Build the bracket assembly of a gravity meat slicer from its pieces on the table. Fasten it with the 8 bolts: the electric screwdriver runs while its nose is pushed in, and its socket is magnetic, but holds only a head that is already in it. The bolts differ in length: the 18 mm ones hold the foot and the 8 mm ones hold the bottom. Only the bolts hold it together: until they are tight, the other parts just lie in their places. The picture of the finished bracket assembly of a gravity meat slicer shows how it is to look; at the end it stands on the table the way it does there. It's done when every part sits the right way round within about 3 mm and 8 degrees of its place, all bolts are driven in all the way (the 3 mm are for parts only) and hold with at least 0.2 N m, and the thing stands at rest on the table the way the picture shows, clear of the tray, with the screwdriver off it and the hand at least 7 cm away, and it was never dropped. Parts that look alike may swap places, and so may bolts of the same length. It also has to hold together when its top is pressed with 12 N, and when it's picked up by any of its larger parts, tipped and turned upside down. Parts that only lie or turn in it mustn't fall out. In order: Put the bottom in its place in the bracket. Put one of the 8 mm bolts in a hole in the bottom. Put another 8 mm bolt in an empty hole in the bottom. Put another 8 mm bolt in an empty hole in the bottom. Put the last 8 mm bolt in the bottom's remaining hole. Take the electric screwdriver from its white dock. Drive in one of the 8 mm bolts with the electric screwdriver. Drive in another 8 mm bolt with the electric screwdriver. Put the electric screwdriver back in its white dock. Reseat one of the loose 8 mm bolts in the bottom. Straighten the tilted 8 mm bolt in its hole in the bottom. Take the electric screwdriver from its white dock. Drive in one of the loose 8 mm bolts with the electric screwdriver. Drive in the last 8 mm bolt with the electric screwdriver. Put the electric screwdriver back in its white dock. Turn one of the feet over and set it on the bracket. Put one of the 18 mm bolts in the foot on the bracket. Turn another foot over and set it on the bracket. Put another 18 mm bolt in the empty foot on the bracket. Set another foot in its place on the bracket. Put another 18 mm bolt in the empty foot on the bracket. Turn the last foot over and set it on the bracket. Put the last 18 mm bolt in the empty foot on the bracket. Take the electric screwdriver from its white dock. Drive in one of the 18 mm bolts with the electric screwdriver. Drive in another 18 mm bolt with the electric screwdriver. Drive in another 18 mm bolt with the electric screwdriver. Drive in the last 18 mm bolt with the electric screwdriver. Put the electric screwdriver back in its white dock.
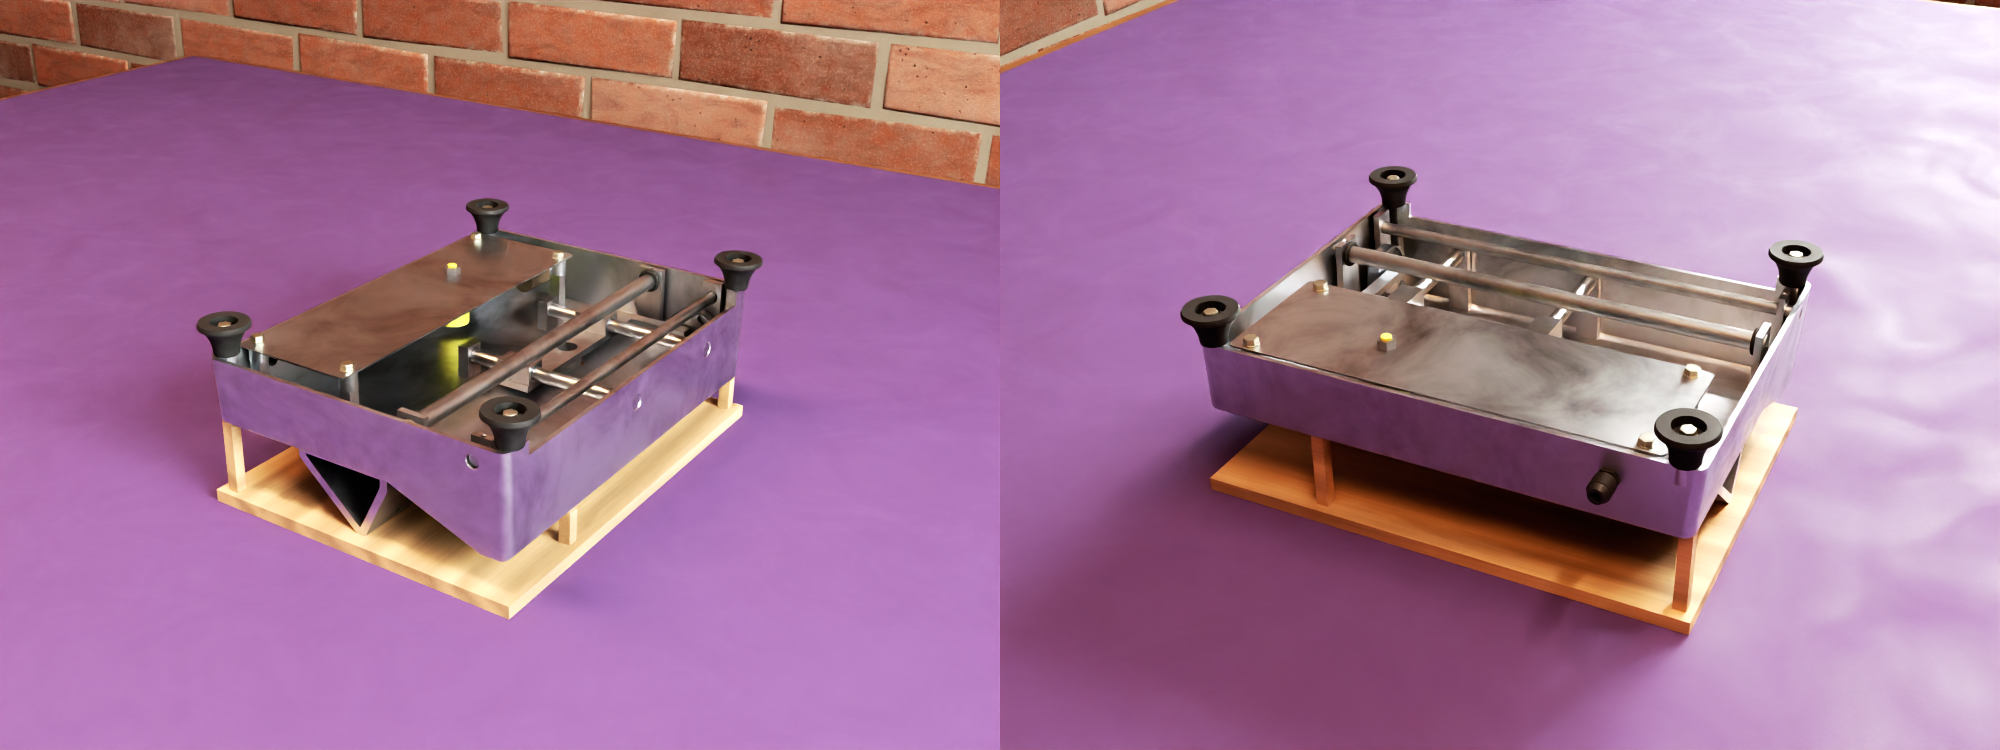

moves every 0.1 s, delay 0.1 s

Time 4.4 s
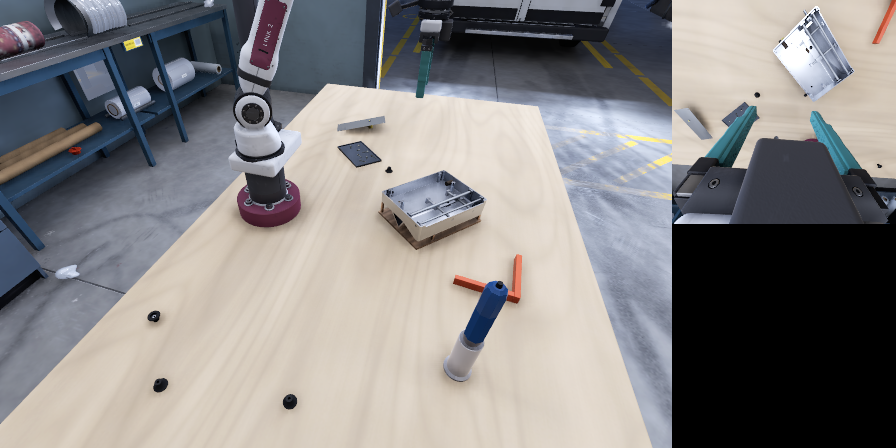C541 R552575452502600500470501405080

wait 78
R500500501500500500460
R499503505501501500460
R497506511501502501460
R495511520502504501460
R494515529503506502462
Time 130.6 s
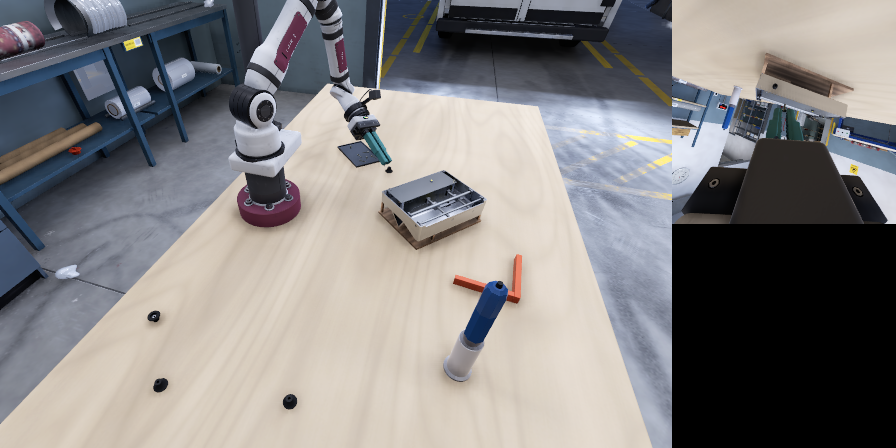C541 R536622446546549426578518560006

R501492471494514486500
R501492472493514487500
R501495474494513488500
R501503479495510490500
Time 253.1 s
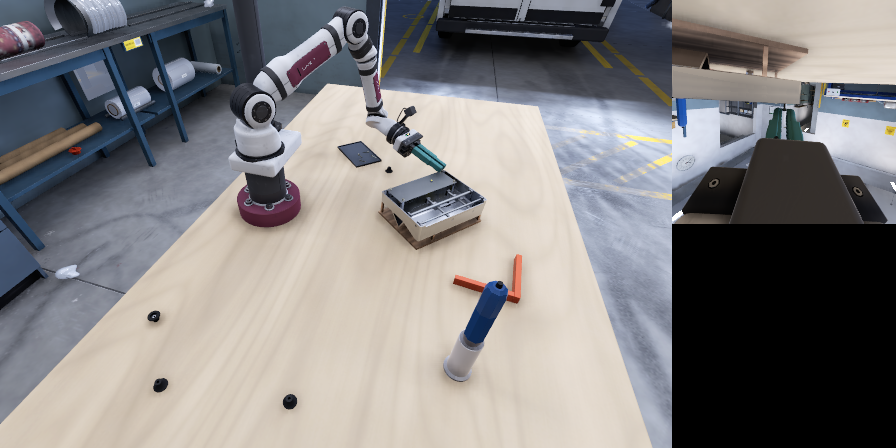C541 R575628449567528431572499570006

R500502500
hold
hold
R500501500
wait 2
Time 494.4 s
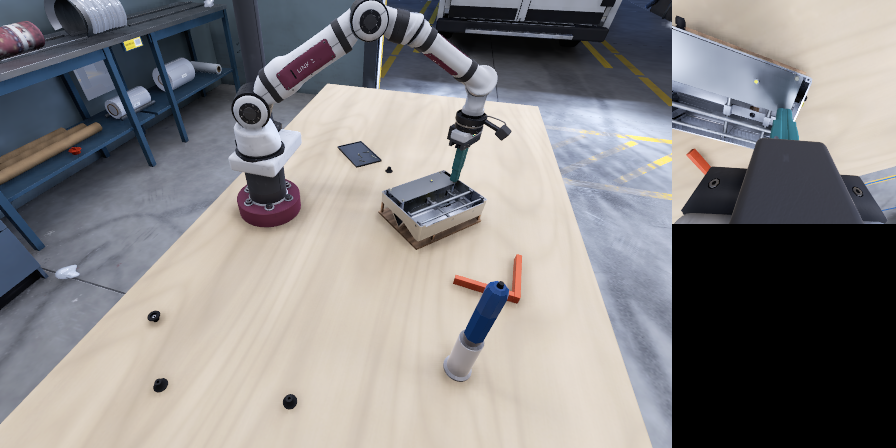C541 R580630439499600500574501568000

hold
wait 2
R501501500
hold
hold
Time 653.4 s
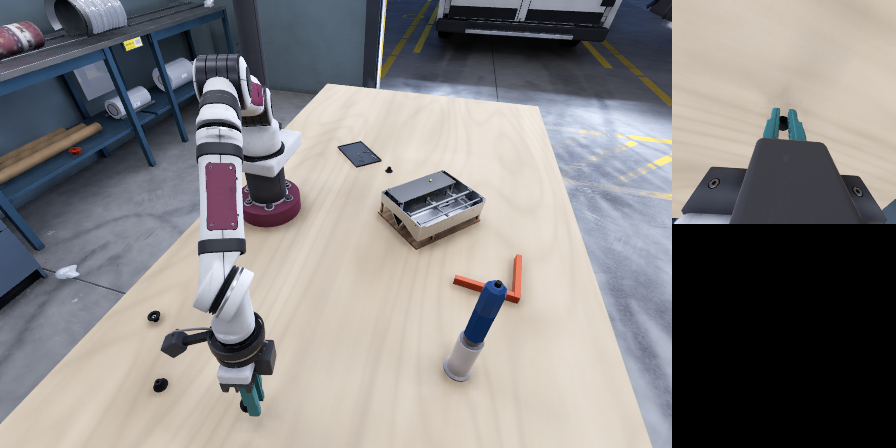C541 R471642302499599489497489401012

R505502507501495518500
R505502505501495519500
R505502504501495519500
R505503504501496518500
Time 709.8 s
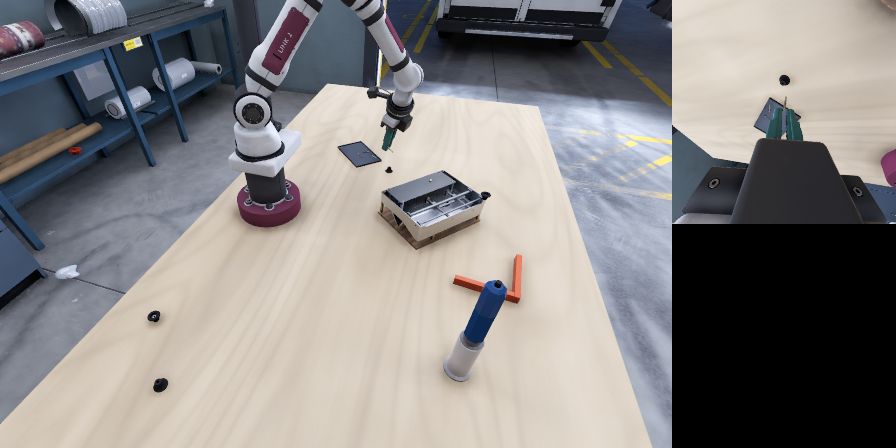C541 R540626476494591541433527431006

R524489476514513506500
R524490475514512506500
R525492474514513506500
R525493475513513506500
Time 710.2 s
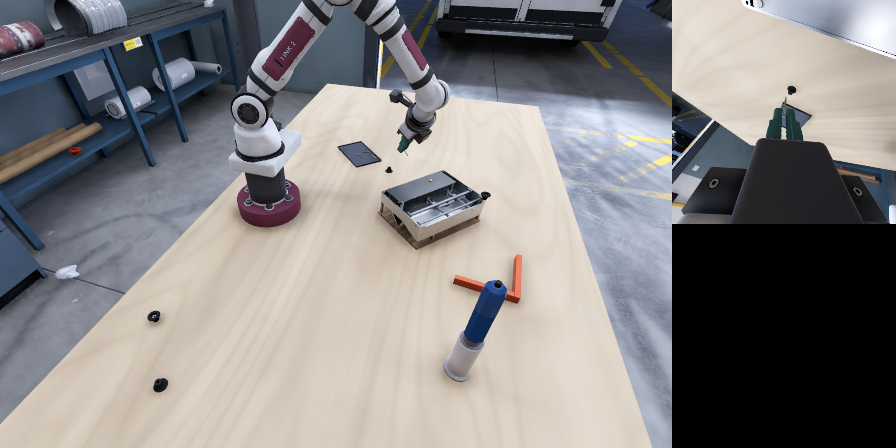C541 R550621466495580560419532450006

R525492476513513506500
R525492477514513506500
R525492477514513506500
R525492476514513506500
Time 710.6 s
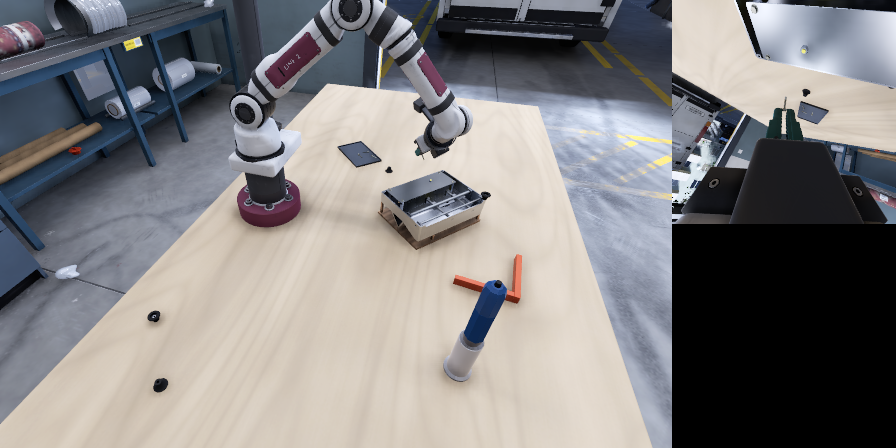C541 R561618456501566575409532473006

R526493476514514506500
R527493475514514506500
R527493475514513506500
R527494475514513506500
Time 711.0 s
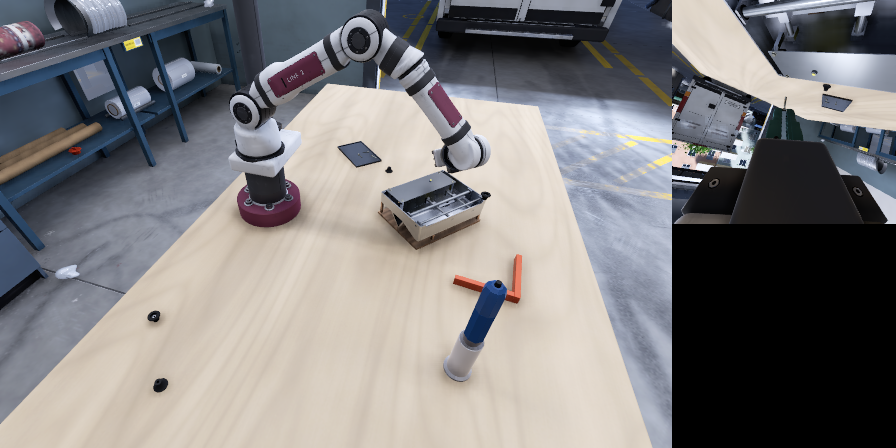C541 R572615445510550586403526497006

R527495475514514506500
R527497474514514506500
R527498474514514506500
R527499474514514506500
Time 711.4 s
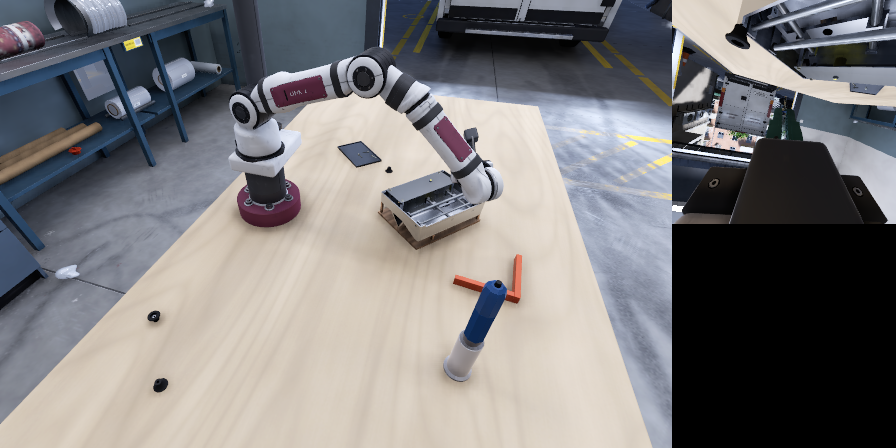C541 R584612433525531592403514522005

R526500475513513505500
R523502478511512505500
R518508485509509504500
R512513491506506502500
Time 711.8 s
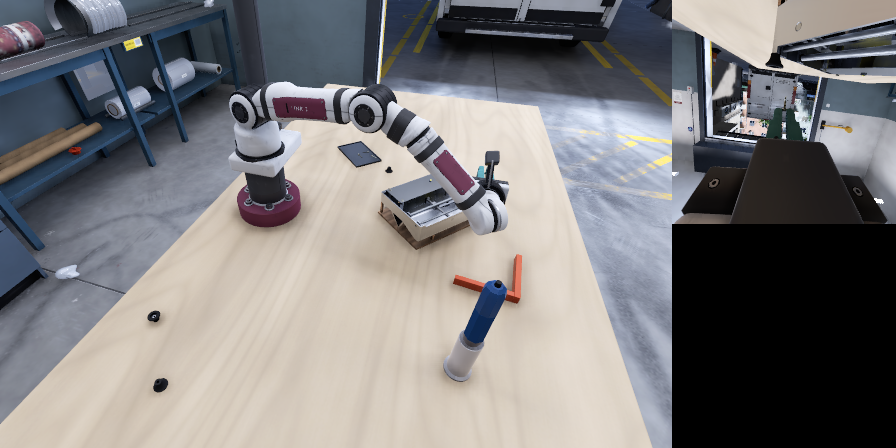C541 R593613423537518591407502537005

R506515496503504501500
R503513499
R501510500
R501507500
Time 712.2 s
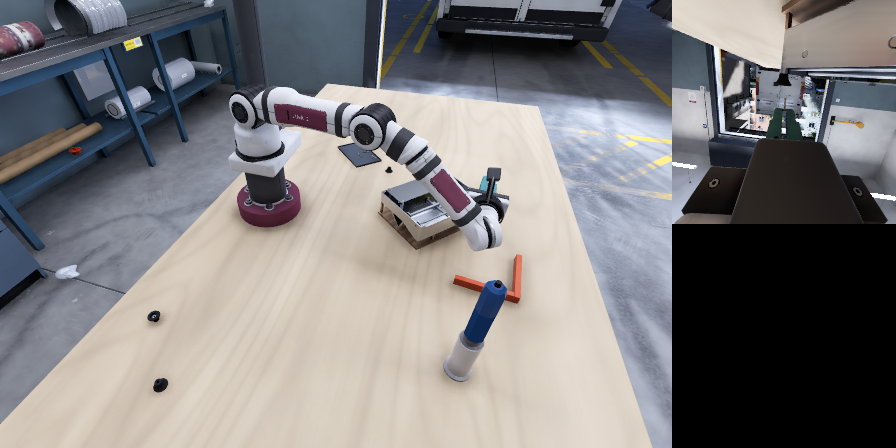C541 R595619422540516590409500541005

R500505500
R500503501
R500502500
hold
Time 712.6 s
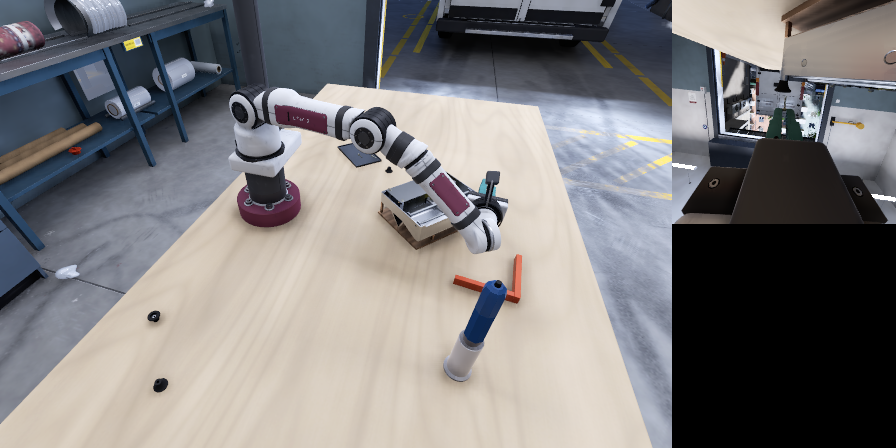C541 R595620422540516590409500541005

R500501500
R500501500
hold
hold
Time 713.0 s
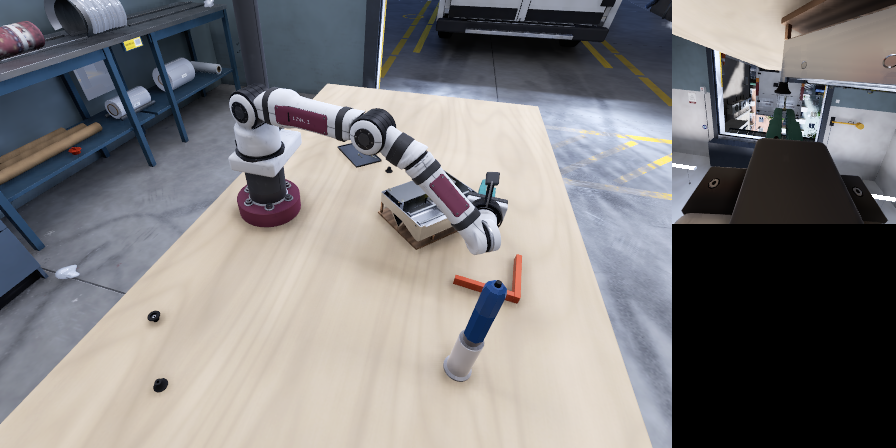C541 R595620422540516590409500541005

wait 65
R501501501
R503503501
R503504501
R503504501
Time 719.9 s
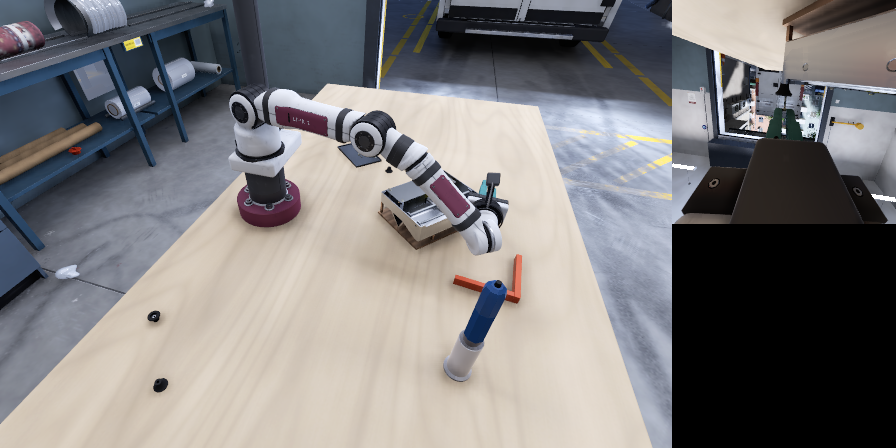C541 R596621422540516590408500540005

R503503500
hold
R500500500
hold
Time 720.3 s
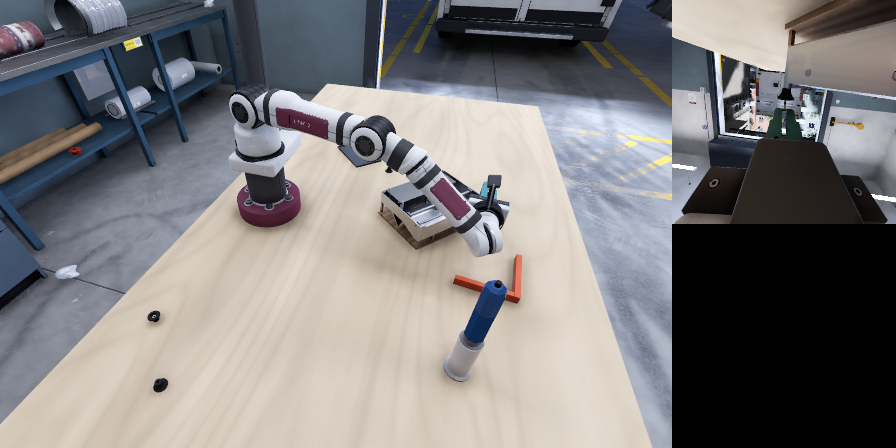C541 R597622422540516590409500541005

hold
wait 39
R500501500
R500502500499500501500
R500502500
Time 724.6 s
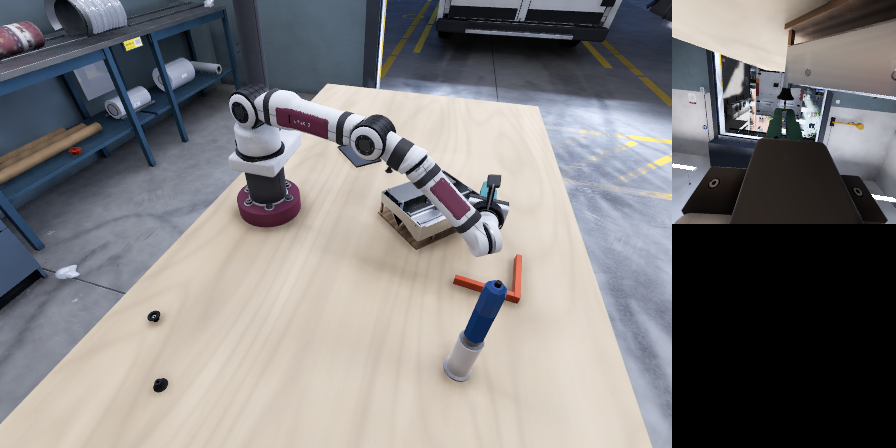C541 R596622423540516590409500541005

R500502500
hold
hold
R500501500
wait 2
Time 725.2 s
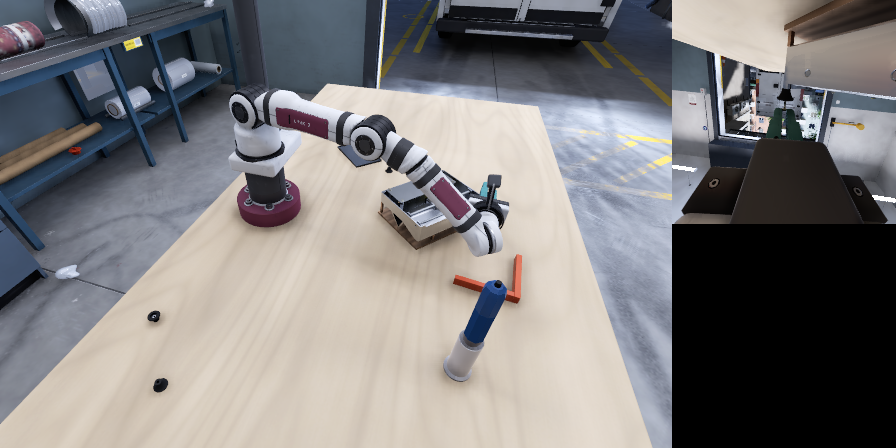C541 R596622423540517590409500541005

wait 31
R500500500
R500499500
R500498500
hold
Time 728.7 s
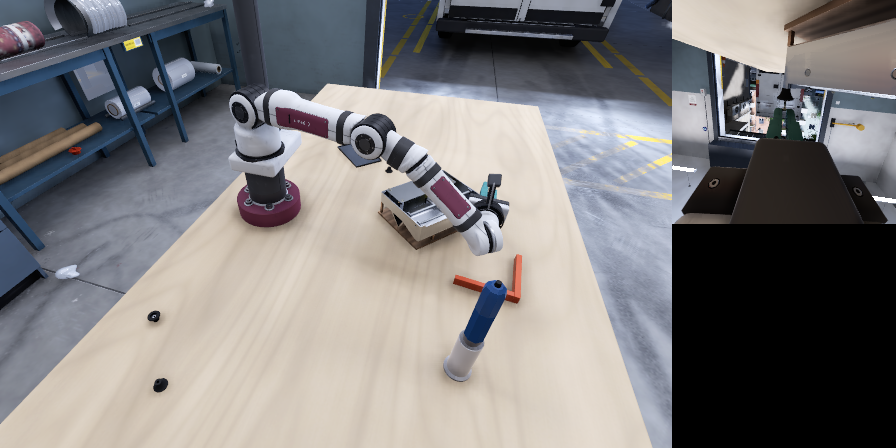C541 R596622423540517590409500541005

hold
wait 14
R500500499500500501500
R500501499
R500502499
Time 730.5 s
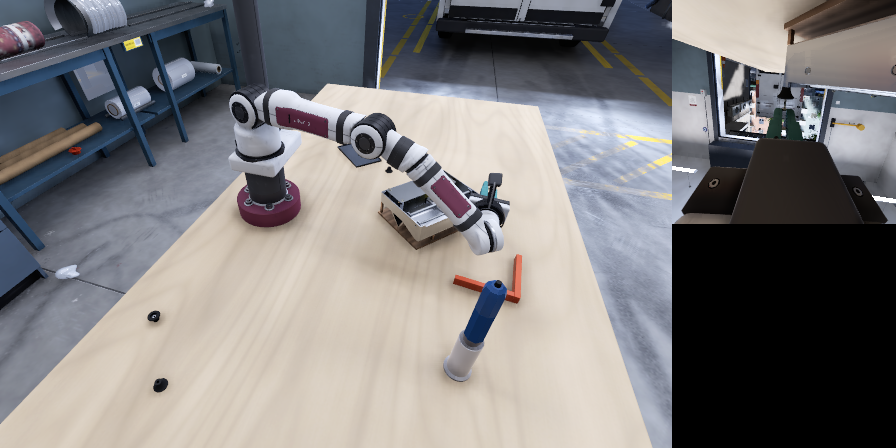C541 R596622422540517590409499541005

R500502500
R500502500
hold
R500501500
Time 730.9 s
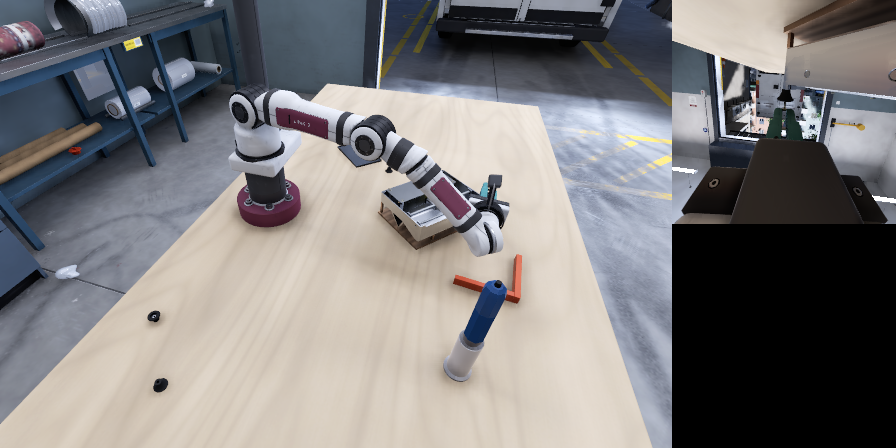C541 R596623422540517590409499541005

R500501500
R500501500
R500501500
hold
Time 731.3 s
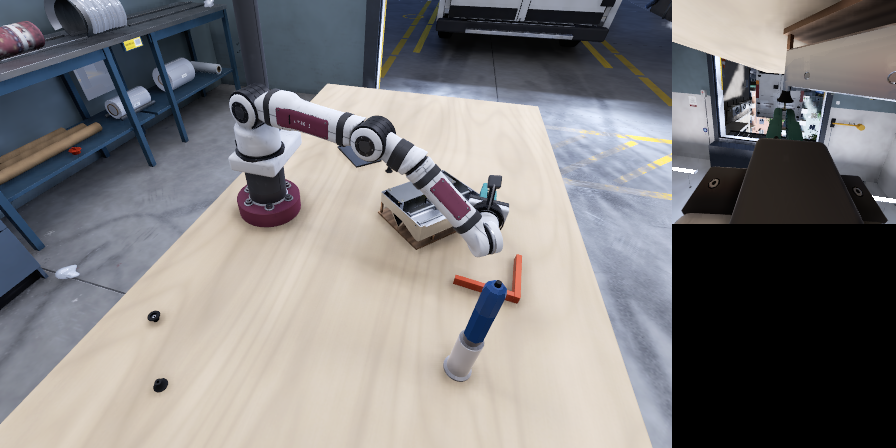C541 R596623422540517590409499541005

R500501500
hold
R500501500
hold
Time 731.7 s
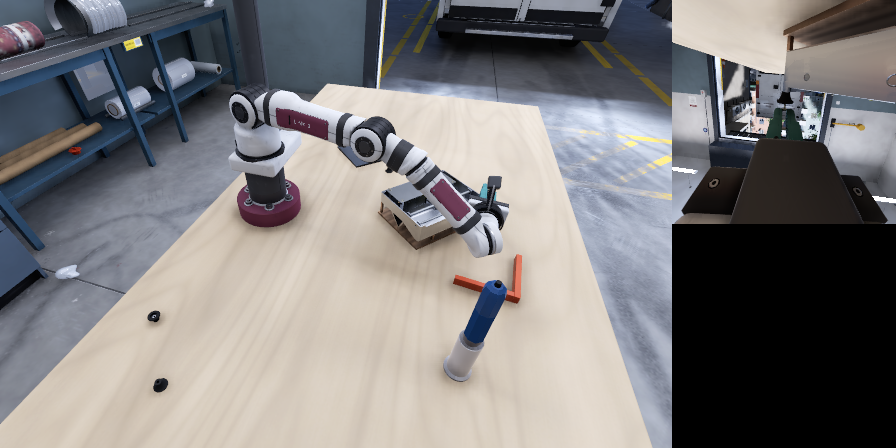C541 R596624422540517590409499541005

hold
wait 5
R500501500
R500503500
R500503500
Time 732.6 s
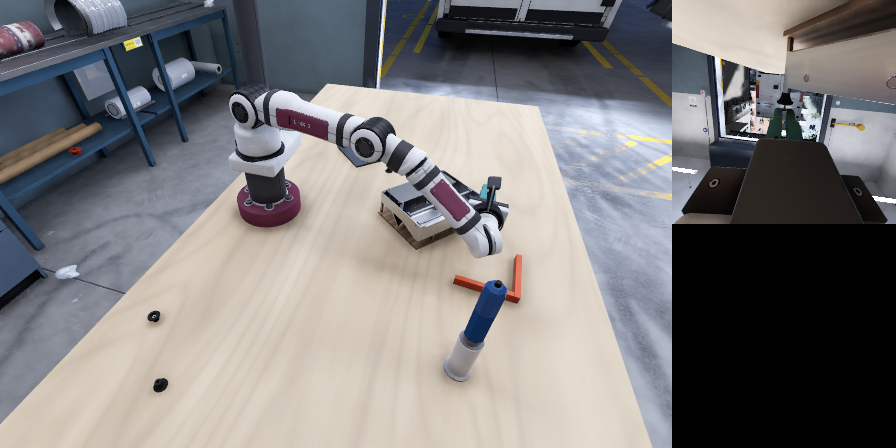C541 R596624422540517590409499541005

R500502500
R500502500
R500502500
hold
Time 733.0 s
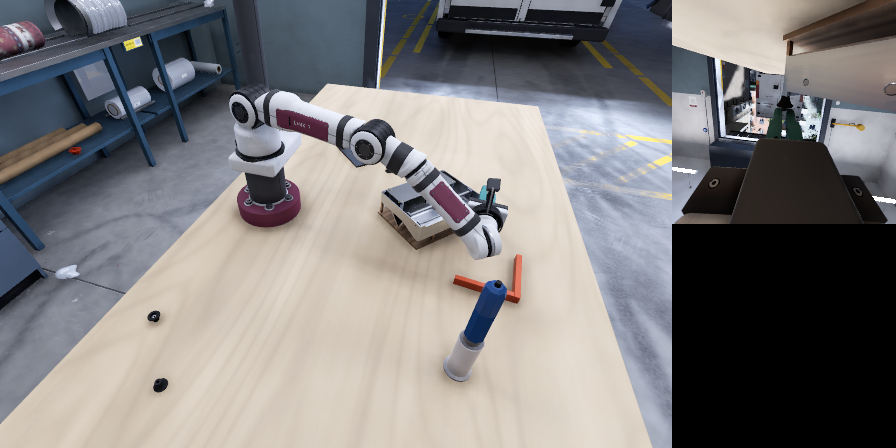C541 R596625422540517590409499541005

R500501500
hold
hold
hold
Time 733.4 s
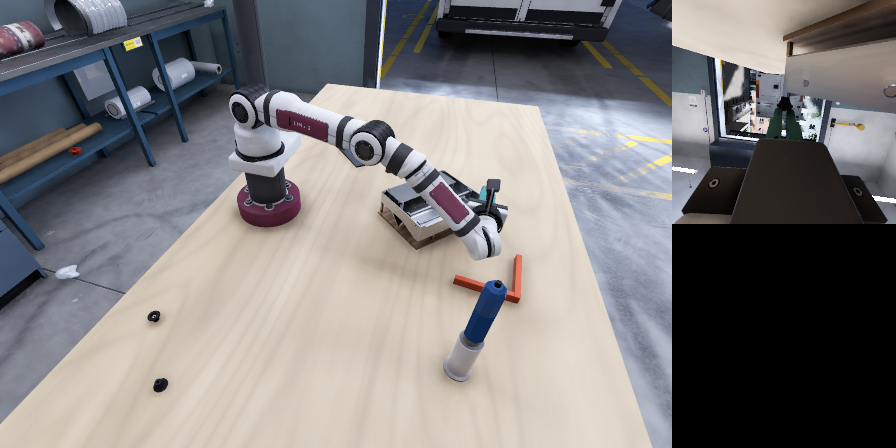C541 R596625422540517590409499541005

hold
hold
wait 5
R499502499
R500501498
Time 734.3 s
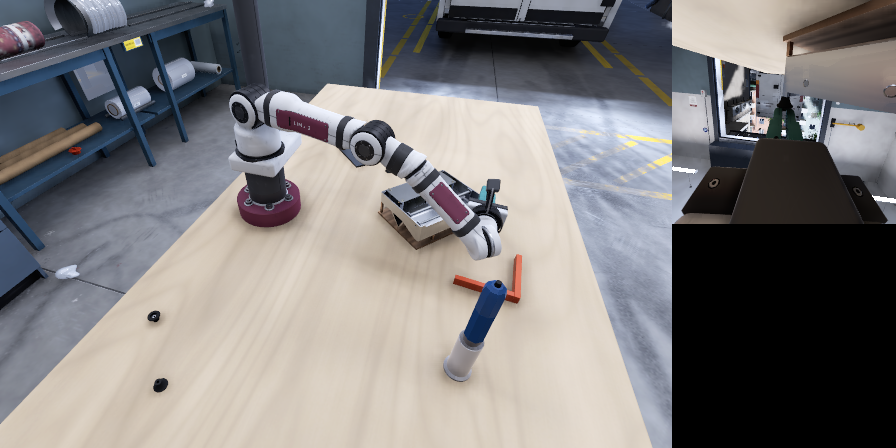C541 R596625422540517590409499541005

hold
R501501500
hold
R501501501
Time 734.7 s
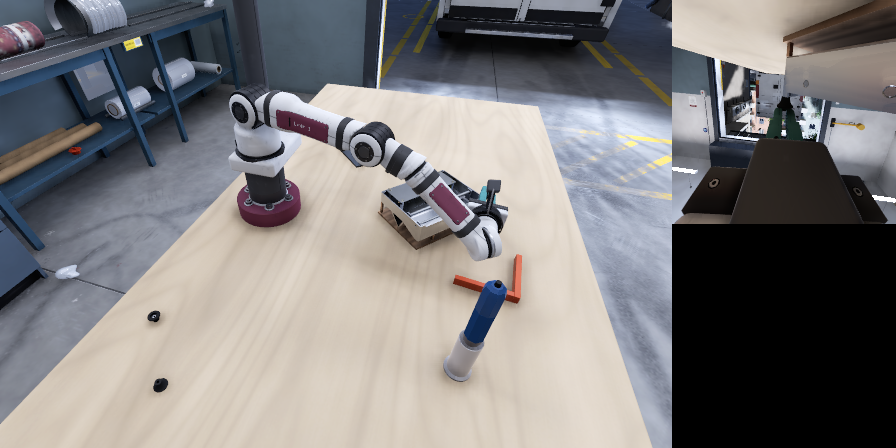C541 R596625422540517590409498540005

hold
R500501502
hold
R499500502
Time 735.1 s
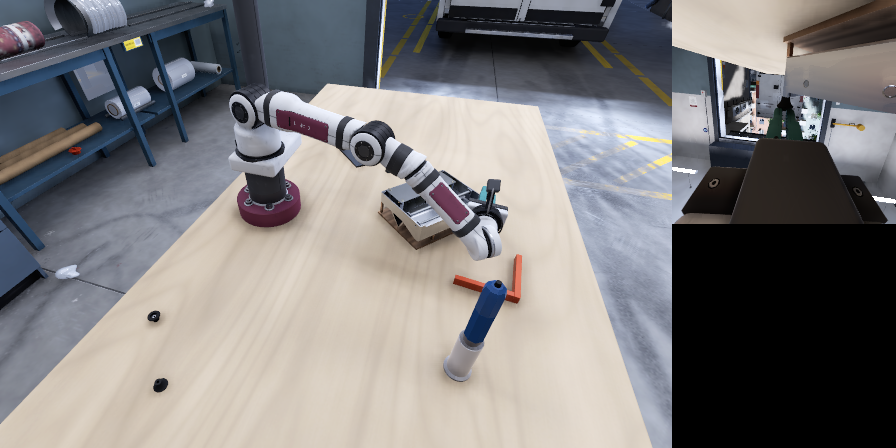C541 R596625422540517590409499541005

R499501501
hold
R499501500
R499501500
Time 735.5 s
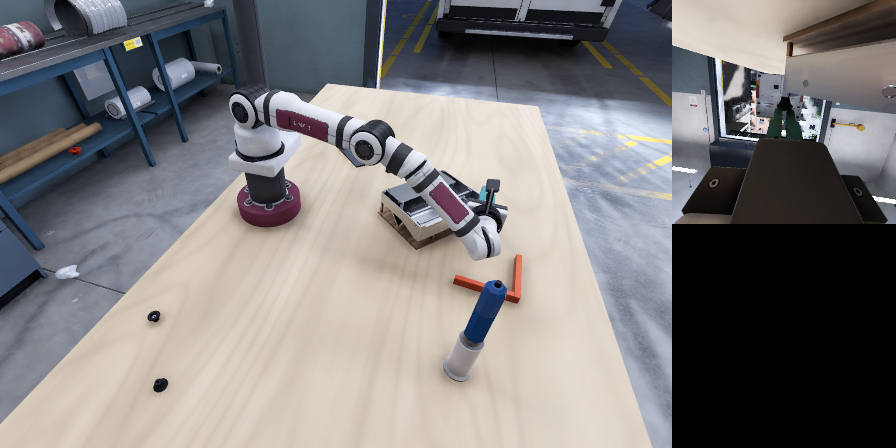C541 R596625422540517590409499541005

R500501499
hold
R500501500
hold
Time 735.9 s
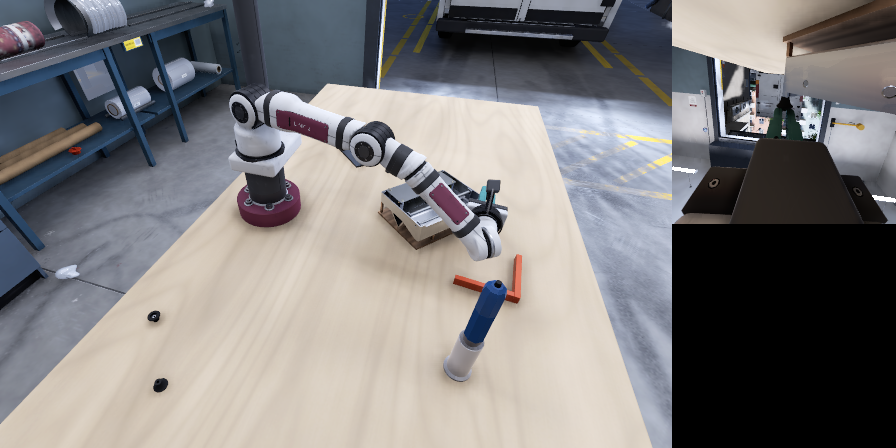C541 R596625422540517590409499541005

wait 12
R500501499
hold
hold
hold
